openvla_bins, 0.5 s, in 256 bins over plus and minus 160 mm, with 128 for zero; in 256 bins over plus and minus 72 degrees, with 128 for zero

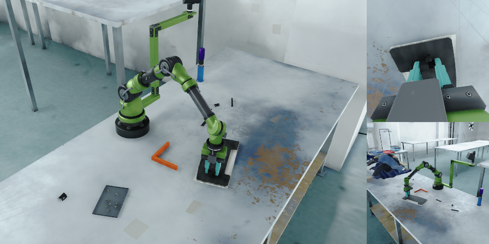R 121 201 1427, -3 82 57, -96 -19 23, 33. Camera 1005, 3 -82 -56

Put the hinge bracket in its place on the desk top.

127 130 129 128 128 128 0
